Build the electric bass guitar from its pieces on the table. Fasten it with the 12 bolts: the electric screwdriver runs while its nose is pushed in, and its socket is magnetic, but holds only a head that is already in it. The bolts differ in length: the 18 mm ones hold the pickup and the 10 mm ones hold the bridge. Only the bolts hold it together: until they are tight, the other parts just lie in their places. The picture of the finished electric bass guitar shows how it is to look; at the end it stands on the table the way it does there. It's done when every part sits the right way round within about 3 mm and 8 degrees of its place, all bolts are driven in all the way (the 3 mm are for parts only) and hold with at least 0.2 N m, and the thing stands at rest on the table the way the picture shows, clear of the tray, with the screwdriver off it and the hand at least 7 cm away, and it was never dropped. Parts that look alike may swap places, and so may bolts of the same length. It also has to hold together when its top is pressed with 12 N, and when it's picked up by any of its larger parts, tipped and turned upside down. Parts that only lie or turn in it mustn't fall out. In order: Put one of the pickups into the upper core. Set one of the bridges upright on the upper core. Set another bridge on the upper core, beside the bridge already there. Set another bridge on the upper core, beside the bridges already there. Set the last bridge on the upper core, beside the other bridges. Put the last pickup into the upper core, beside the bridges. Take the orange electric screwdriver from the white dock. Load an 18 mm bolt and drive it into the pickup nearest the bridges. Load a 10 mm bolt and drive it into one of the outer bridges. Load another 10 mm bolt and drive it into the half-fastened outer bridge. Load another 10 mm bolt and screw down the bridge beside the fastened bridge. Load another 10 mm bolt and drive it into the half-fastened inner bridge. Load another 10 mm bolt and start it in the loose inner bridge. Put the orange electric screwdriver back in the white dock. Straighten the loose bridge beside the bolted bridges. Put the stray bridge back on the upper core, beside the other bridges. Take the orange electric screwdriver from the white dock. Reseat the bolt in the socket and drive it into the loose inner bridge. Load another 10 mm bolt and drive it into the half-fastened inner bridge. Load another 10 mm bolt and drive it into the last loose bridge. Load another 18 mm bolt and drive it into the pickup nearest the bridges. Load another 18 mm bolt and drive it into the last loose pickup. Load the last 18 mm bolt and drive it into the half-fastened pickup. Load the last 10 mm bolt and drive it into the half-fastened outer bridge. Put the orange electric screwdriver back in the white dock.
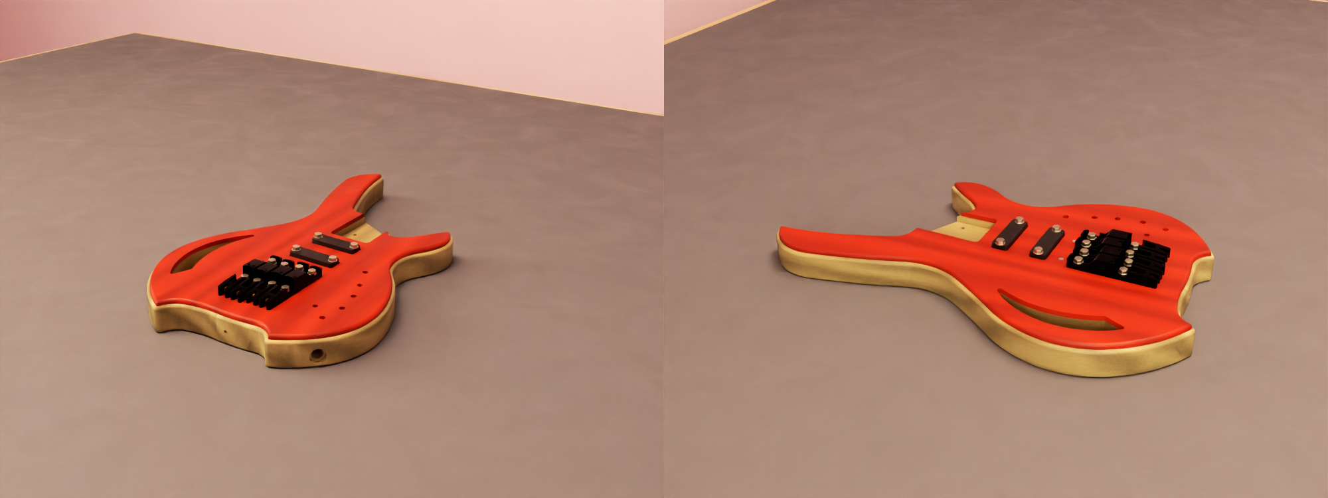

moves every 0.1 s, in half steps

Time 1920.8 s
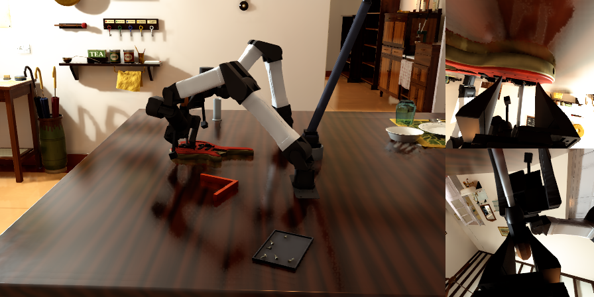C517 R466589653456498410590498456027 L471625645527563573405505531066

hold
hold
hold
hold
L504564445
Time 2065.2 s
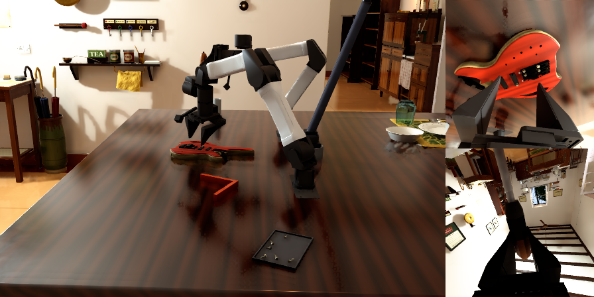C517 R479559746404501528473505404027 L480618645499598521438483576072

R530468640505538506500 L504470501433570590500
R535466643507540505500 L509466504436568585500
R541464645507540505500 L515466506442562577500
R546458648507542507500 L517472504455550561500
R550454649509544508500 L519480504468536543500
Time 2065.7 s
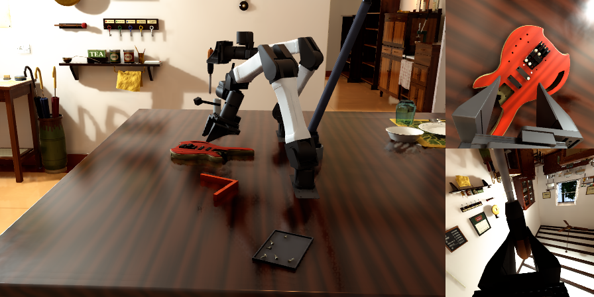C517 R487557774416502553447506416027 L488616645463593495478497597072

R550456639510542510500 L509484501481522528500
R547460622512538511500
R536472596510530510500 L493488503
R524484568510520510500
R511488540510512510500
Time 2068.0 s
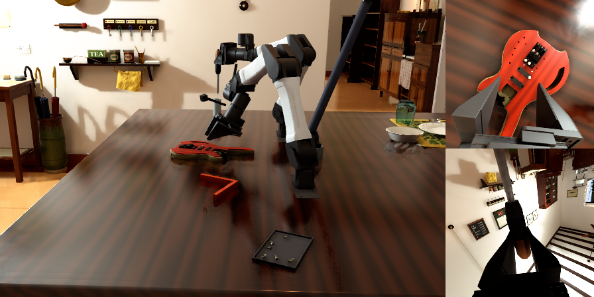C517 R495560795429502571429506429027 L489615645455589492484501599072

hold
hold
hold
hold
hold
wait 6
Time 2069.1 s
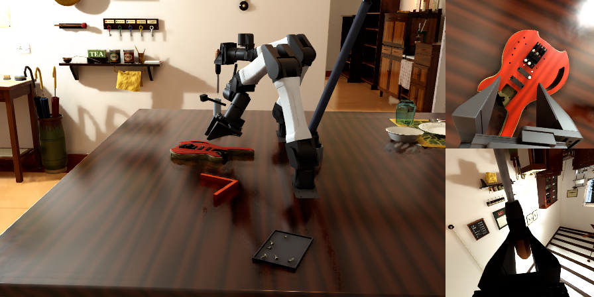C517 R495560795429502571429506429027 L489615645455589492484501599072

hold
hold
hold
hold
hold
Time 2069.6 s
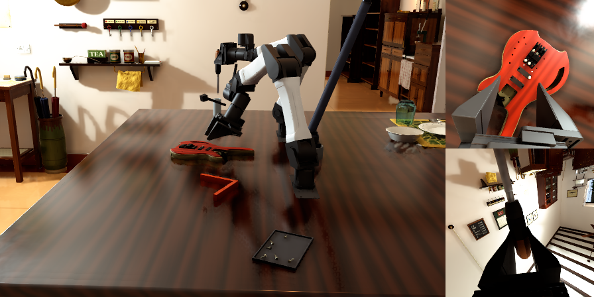C517 R495560795429502571429506429027 L489615645455589492484501599072

hold
hold
hold
hold
hold
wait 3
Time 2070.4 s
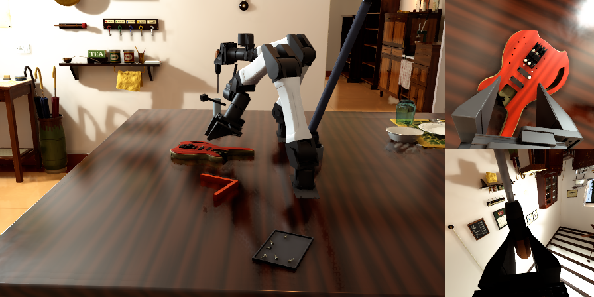C517 R495560795429502571429506429027 L489615645455589492484501599072

hold
hold
hold
hold
hold
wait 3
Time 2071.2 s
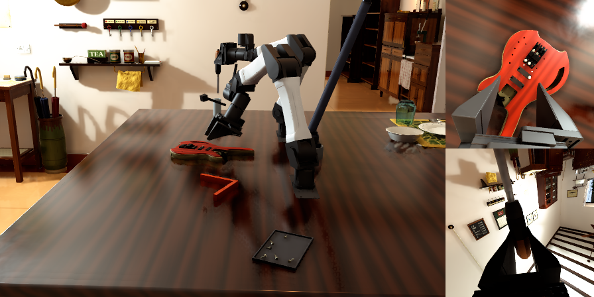C517 R495560795429502571429506429027 L489615645455589492484501599072

hold
hold
hold
hold
hold
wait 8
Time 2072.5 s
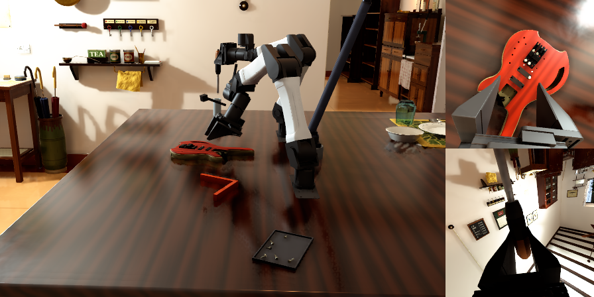C517 R495560795429502571429506429027 L489615645455589492484501599072

hold
hold
hold
hold
hold
hold
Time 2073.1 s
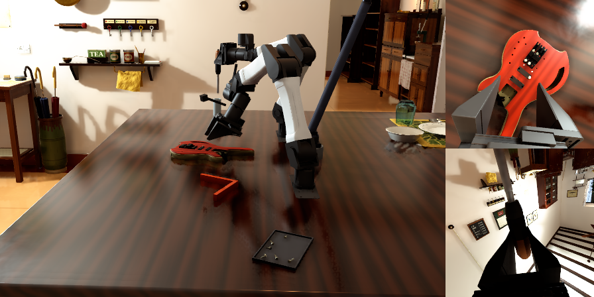C517 R495560795429502571429506429027 L489615645455589492484501599072

hold
hold
hold
hold
hold
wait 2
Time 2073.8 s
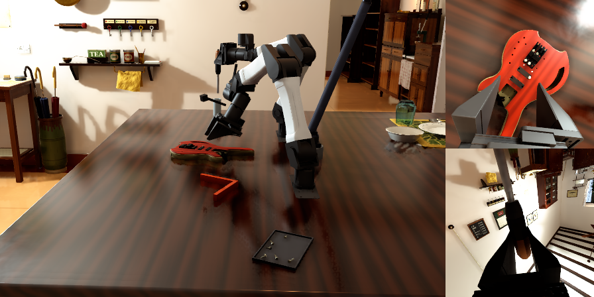C517 R495560795429502571429506429027 L489615645455589492484501599072

hold
hold
hold
hold
hold
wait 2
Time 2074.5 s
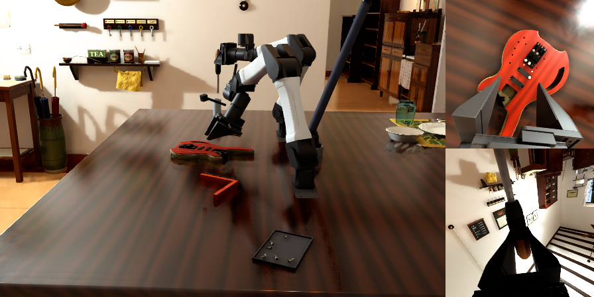C517 R495560795429503571429506429027 L489615645455589492484501599072

hold
hold
hold
hold
hold
hold
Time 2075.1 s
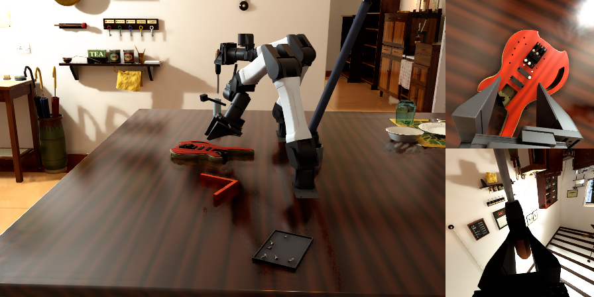C517 R495560795429503571429506429027 L489615645455589492484501599072

hold
hold
hold
hold
hold
hold
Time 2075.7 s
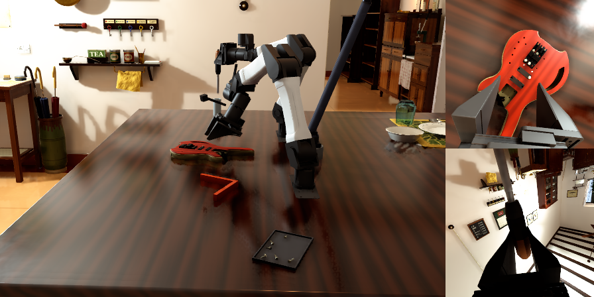C517 R495560795429503571429506429027 L489615645455589492484501599072

hold
hold
hold
hold
hold
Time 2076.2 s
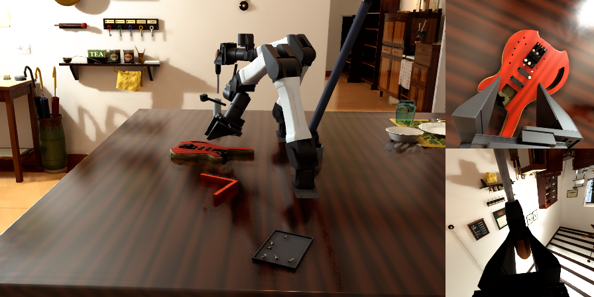C517 R495560795429503571429506429027 L489615645455589492484501599072

hold
hold
hold
hold
hold
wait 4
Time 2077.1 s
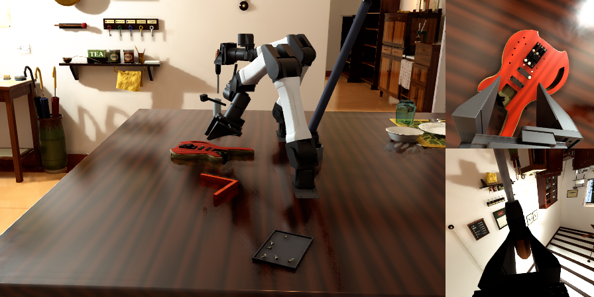C517 R495560795429503571429506429027 L489615645455589492484501599072

hold
hold
hold
hold
hold
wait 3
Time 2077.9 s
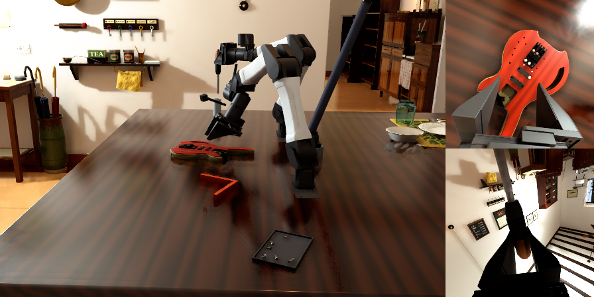C517 R495560795429503571429506429027 L489615645455589492484501599072

hold
hold
hold
hold
hold
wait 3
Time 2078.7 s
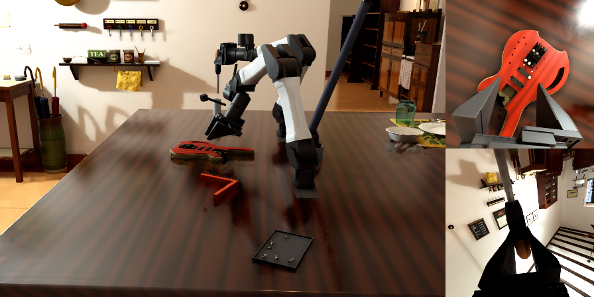C517 R495560795429503571429506429027 L489615645455589492484501599072

hold
hold
hold
hold
hold
hold
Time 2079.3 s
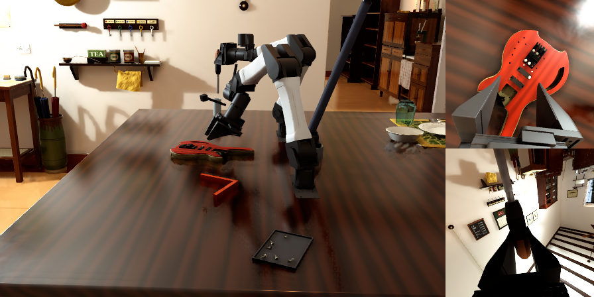C517 R495560795429503571429506429027 L489615645455589492484501599072

hold
hold
hold
hold
hold
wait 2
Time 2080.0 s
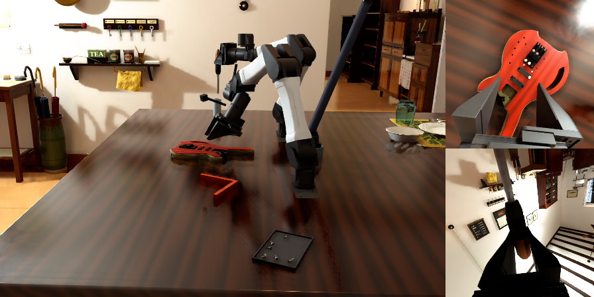C517 R495560795429503571429506429027 L489615645455589492484501599072

hold
hold
hold
hold
hold
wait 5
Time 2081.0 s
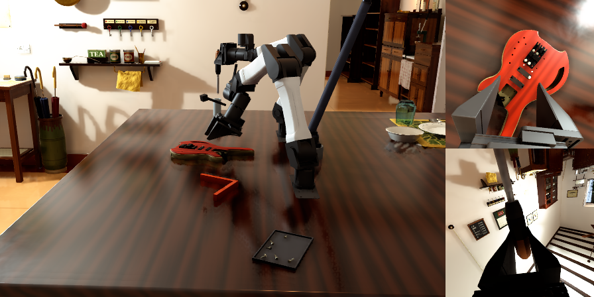C517 R495560795429503571429506429027 L489615645455589492484501599072

hold
hold
hold
hold
hold
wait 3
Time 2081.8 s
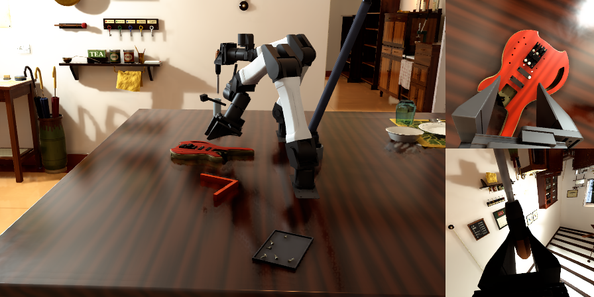C517 R495560795429503571429506429027 L489615645455589492484501599072

hold
hold
hold
hold
R497468505
R494472505
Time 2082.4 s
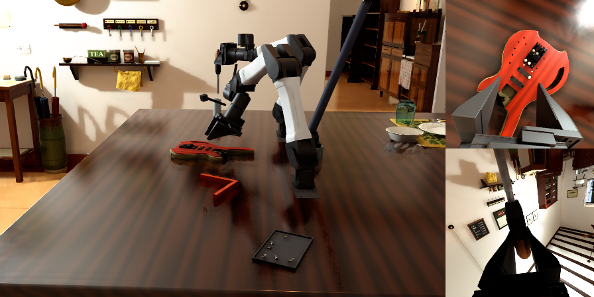C517 R495560795429503571430506429027 L489615645455589492484501599072

R493476507
R492480509512502511500
R492486509515502513500
R493494507517500514500
R494504508
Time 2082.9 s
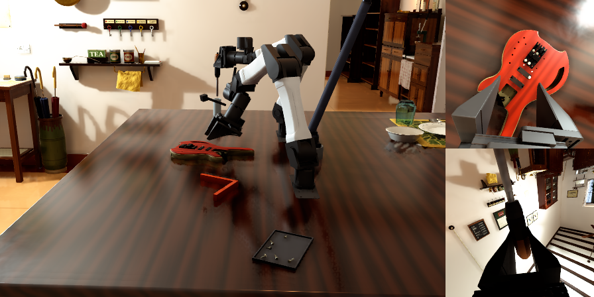C517 R494565795429502571430507429027 L489615645455589492484501599072

R494512508517500517500
R493520507
R494528505516498516500
R495528504
R498528503514498512500
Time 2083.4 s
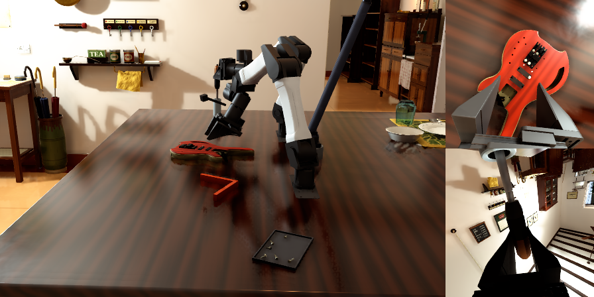C517 R494579796429503571430507429027 L489615645455589492484501599072

R497526501510498510500
R495510504
R492496509
R492486509
R493480507
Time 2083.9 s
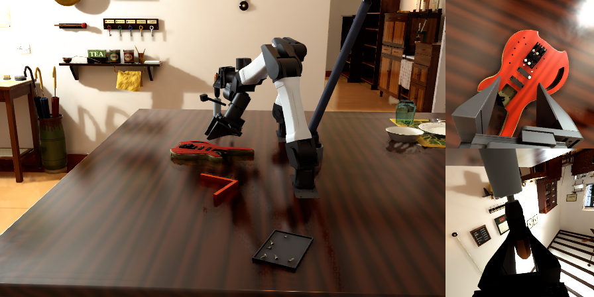C517 R494589796429505570430507429027 L489615645455589492484501599072

R495480504
R496480502
R496480502
R496480502
R496480502
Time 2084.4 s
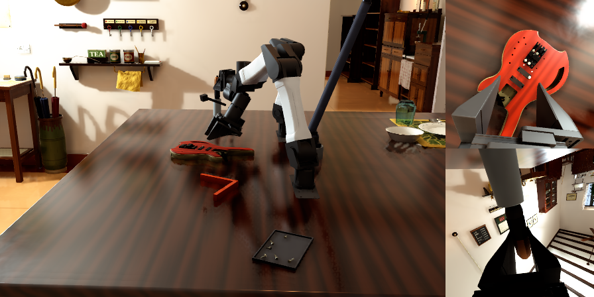C517 R494592796429503570430507429027 L489615645455589492484501599072

R497480501
hold
hold
hold
hold
hold
